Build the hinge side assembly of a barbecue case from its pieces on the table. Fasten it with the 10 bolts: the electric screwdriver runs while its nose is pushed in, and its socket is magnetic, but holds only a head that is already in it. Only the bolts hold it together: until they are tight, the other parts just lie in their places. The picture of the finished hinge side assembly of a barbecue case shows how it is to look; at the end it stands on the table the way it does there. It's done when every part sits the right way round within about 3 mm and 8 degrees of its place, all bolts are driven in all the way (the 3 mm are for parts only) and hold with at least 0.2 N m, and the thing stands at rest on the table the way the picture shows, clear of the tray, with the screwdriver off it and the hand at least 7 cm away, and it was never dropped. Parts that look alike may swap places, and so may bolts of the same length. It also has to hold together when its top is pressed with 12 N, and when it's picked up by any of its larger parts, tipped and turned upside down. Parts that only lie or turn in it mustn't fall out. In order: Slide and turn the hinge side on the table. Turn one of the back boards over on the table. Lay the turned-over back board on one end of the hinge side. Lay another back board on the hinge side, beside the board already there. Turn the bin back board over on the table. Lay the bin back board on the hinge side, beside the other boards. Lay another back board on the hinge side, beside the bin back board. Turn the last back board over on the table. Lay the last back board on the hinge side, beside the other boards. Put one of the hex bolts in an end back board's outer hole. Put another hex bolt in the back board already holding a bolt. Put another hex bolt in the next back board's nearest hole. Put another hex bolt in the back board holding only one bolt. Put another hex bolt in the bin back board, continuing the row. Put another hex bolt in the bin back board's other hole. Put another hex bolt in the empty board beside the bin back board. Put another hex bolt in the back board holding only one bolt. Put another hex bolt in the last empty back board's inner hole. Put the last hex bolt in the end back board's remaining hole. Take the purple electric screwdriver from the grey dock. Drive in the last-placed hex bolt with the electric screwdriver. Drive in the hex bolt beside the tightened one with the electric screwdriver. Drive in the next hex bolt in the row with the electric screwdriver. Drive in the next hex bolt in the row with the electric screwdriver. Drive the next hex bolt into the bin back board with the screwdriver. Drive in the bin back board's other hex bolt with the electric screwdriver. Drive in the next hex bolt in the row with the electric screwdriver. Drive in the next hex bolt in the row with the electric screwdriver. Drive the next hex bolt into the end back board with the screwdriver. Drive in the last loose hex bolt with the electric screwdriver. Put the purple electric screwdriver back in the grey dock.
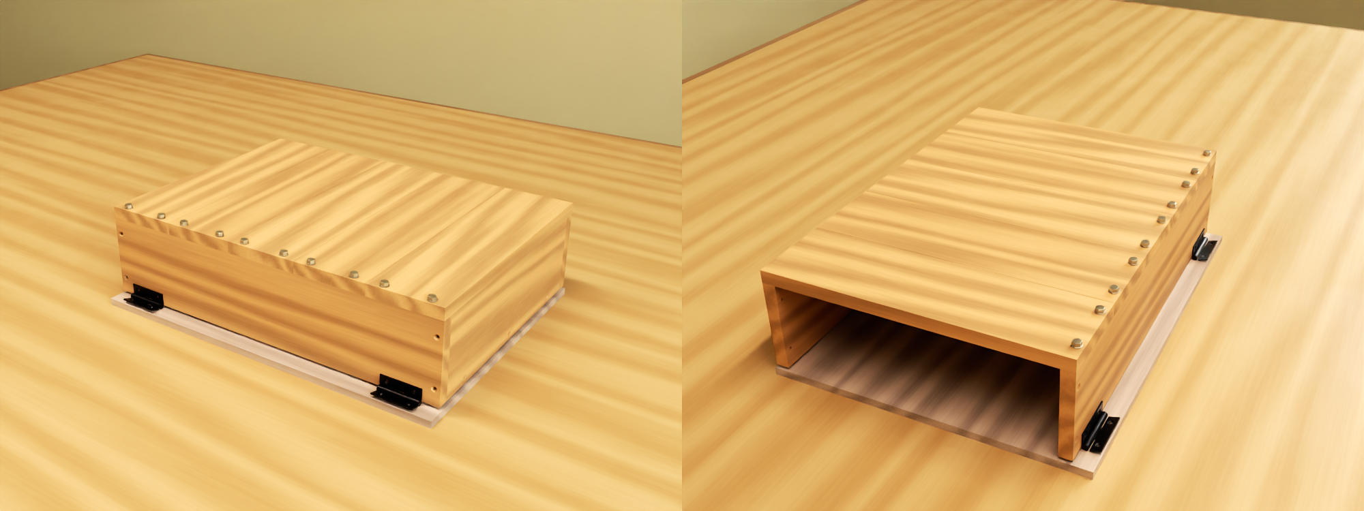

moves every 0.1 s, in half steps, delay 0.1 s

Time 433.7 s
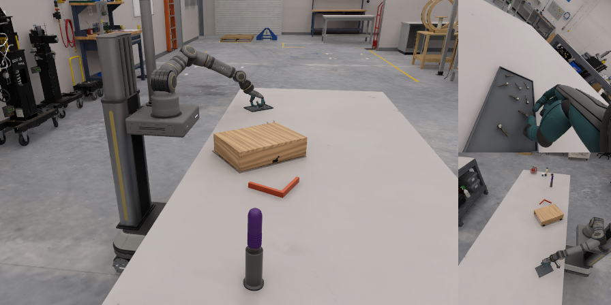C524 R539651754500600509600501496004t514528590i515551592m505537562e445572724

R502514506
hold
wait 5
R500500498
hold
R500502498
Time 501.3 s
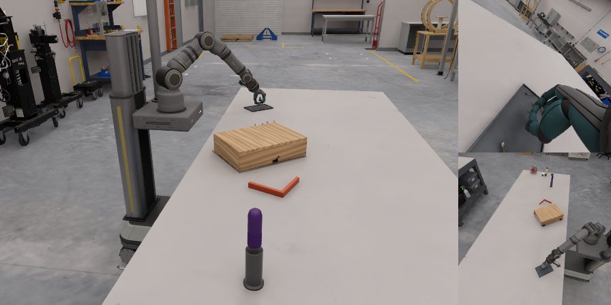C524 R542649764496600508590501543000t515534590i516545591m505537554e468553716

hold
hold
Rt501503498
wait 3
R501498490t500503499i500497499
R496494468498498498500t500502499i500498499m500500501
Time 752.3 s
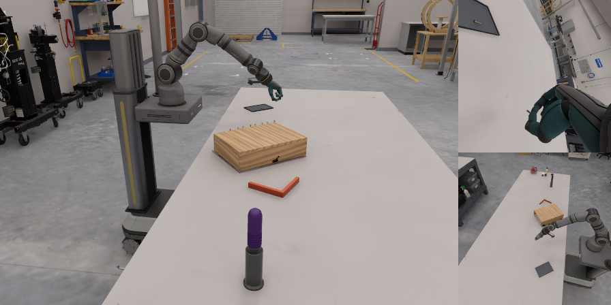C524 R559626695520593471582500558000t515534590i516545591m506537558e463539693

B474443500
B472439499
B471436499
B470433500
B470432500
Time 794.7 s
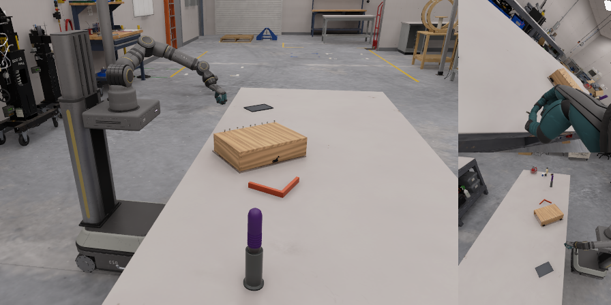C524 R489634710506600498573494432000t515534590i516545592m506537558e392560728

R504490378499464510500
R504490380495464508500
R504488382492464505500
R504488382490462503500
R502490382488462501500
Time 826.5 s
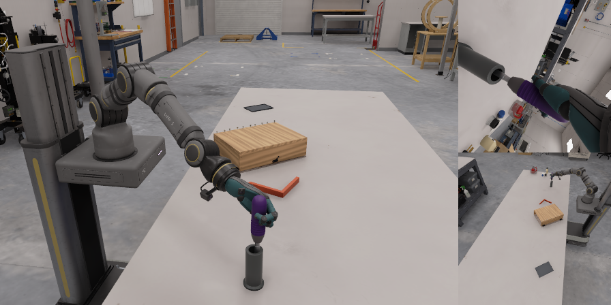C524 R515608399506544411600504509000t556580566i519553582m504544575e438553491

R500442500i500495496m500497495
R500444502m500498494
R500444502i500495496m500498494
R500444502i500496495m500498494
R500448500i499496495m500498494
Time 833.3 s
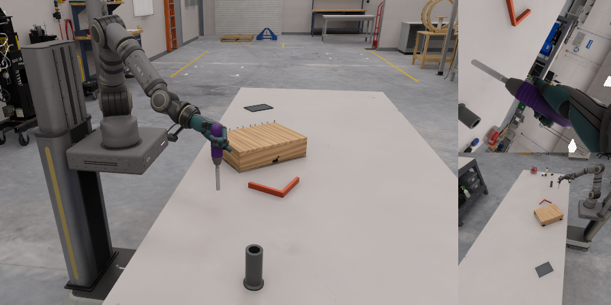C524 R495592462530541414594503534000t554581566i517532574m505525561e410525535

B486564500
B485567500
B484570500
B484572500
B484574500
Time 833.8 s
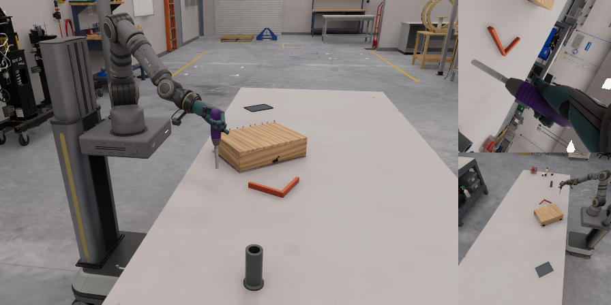C524 R493592497530541414594503534000t554581566i517532574m505525561e408525569

B483574500
B483573500
B484572500
B484571500
R502500500 B485569500
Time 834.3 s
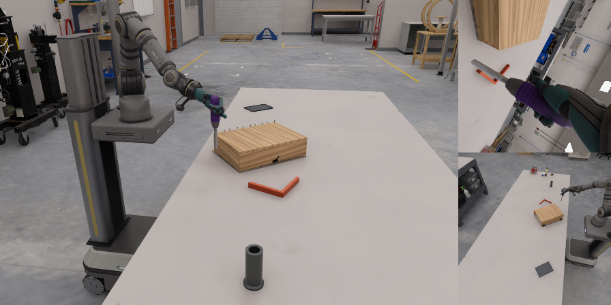C524 R491592536530541414594503534000t554581566i517532574m505525561e406525608

B485565500
B486561500
B487556500
B489551500
B490546500
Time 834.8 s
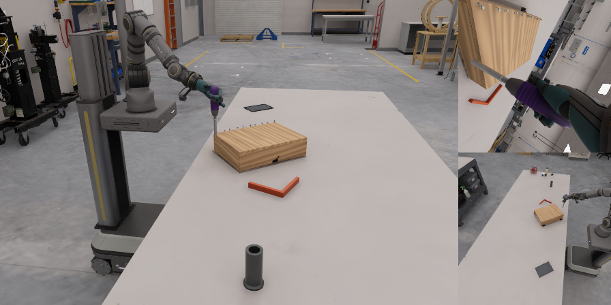C524 R489592570530541414594503534000t554581566i517532574m505525561e404525642

B491540500
B492533500
B494526500
B496519500
B498512500
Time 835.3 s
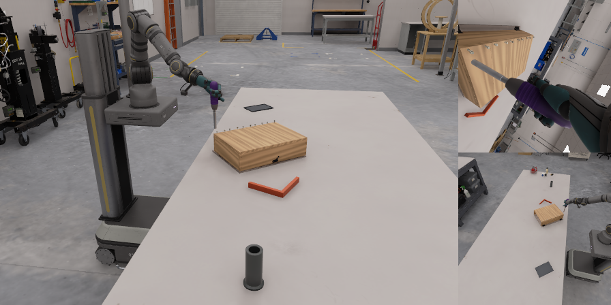C524 R488592588530541414594503534000t554581566i517532574m505525561e403525662

hold
hold
hold
hold
hold
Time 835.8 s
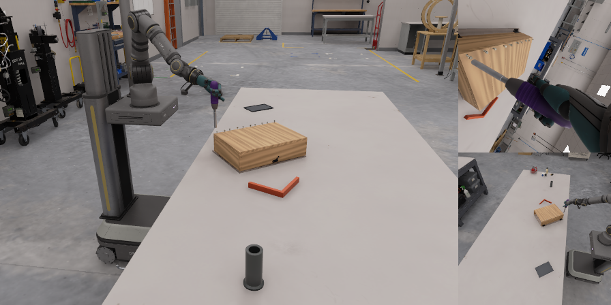C524 R488592590530541414594503534000t554581566i517532574m505525561e403525665

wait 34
R502500500
R506510500502500502500
R510520501504500502500
R508528501
R504530502
R502528502
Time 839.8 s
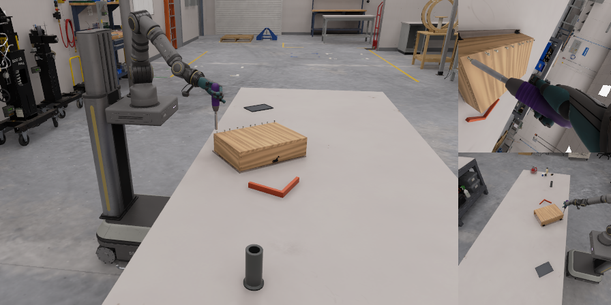C524 R489595590530542414594503534000t554581566i517532574m505525561e404526663

R500526502
R500520500
R500512500i501498492m500502492
R500508498
Rm500502492
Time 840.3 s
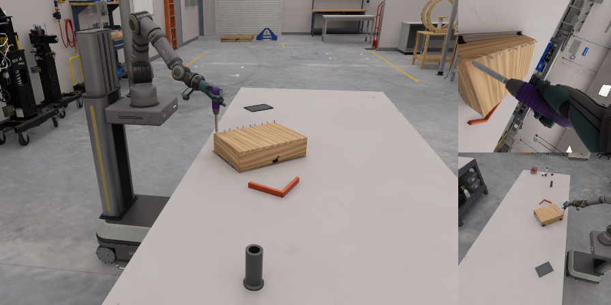C524 R489598590530543415594503534000t554581566i517531574m504524560e405527661

Ri500498491m500502491
hold
hold
hold
Rm500503491
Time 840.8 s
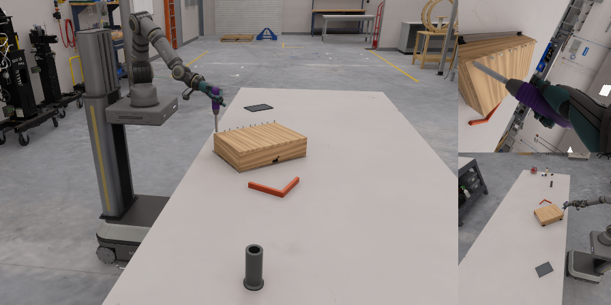C524 R489598590530543415594503534000t554581566i517530573m504524559e405527661

hold
hold
hold
hold
hold
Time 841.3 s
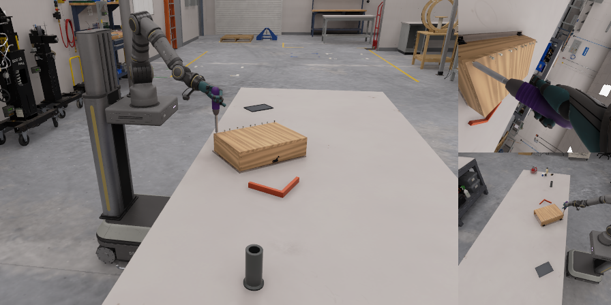C524 R489598590530543415594503534000t554581566i517530573m504523558e405527661

hold
R500508498
hold
hold
hold
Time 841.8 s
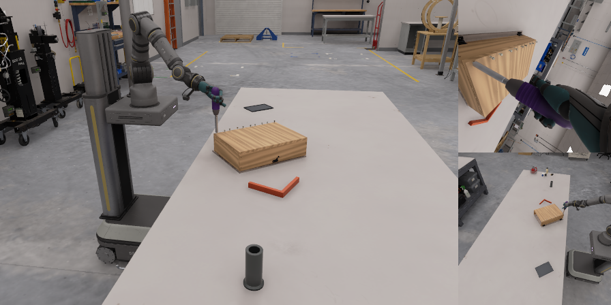C524 R489599590530543415594503534000t554581566i517530573m504523558e405527661

hold
hold
hold
hold
R500508498
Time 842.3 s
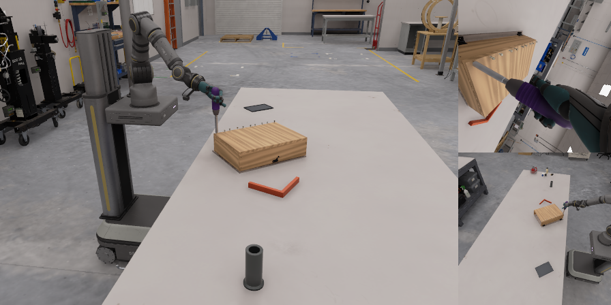C524 R489599590530543415594503534000t554581566i517530573m504523558e405527661

hold
hold
hold
hold
hold
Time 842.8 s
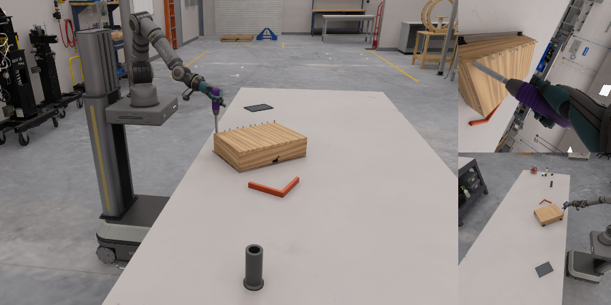C524 R490599590530543415594503534000t554581566i517530573m504523558e405528661

hold
R500508498
hold
hold
hold
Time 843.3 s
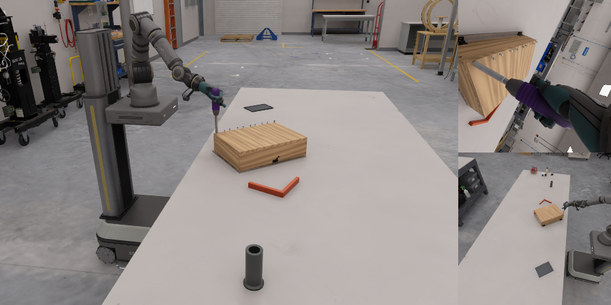C524 R490599590530543415594503534000t554581566i517530573m504523558e405528661

hold
hold
R500508500
hold
hold
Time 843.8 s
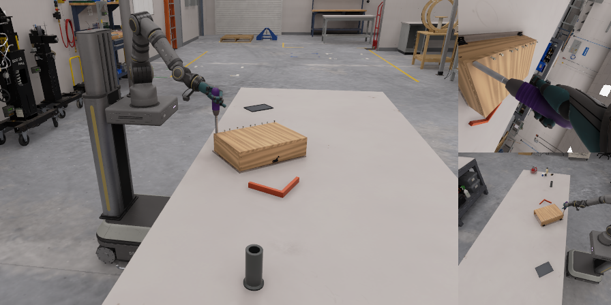C524 R490599590530543415594503534000t554581566i517530573m504523558e405528661

hold
hold
R500508498
hold
hold
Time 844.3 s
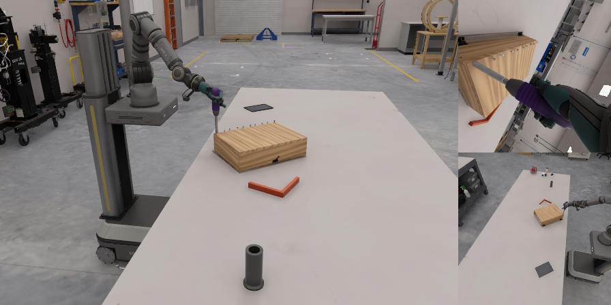C524 R490599590530543415594503534000t554581566i517530573m504523558e406528661

hold
hold
R500508498
hold
hold
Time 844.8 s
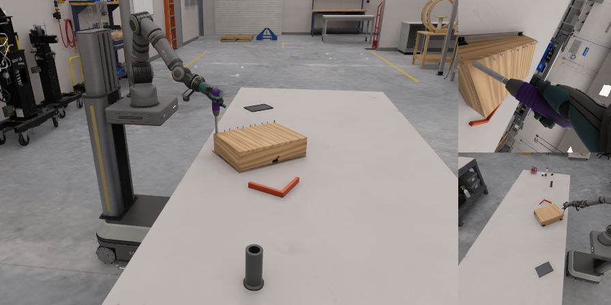C524 R490600590530543415594503534000t554581566i517530573m504524559e406528661

hold
hold
hold
hold
R500508498
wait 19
Re571498555
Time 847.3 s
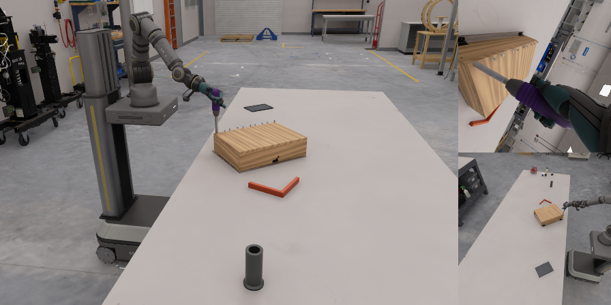C524 R490600590530543415594503534000t554581566i517530573m504523558e406528661

hold
Ri501499491
R502500498
R498496496
R498490498i500499491
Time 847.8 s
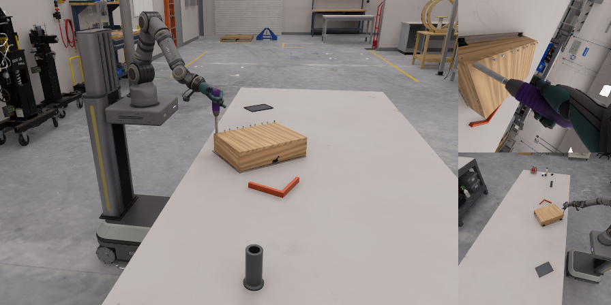C524 R490600590530543415594503534000t554581566i517529573m504523558e414527668

R500488498m500503491
R500490498
hold
hold
hold
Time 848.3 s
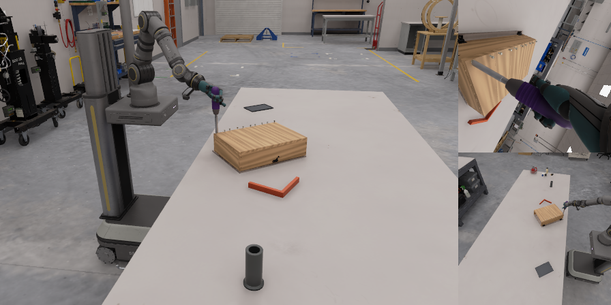C524 R489598590530543415594503534000t554581566i517529573m504523558e413527669

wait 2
R502498502
R508488505
R513476509
R525472514
R533478518
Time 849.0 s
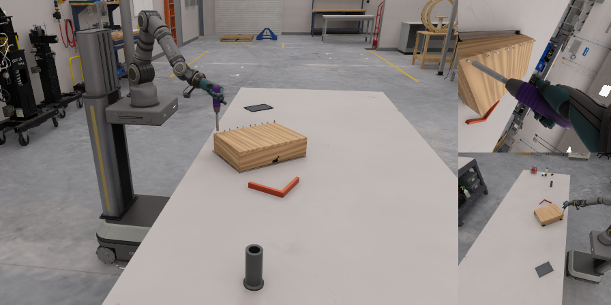C524 R491595591530542414594503534000t554581566i517529573m504523558e413526669

R537486520
R533492520
R521494513500500500500
hold
hold
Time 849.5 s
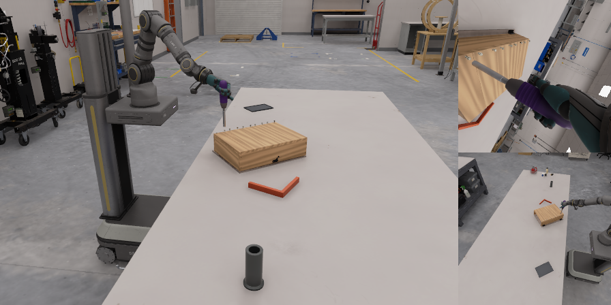C524 R498593594530542414594503534000t554581566i517529573m504523558e414526671

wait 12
R502500500
R502508500502500502500
R502516502
R502524502504500502500
R502528502
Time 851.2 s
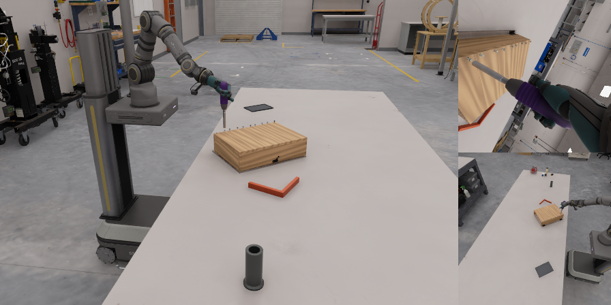C524 R498595594529543415594504534000t554581566i517529573m504523558e415526671

R502528500
R500528500
R500524500
R500518500i501499491
R500512498
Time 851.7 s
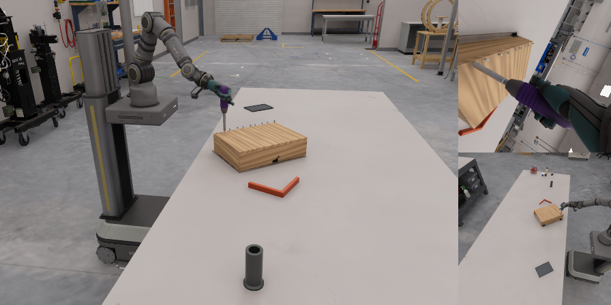C524 R498598595530544415594503534000t554581566i517529572m504523557e417528669

R500510498i501499491
hold
R500508498
hold
hold
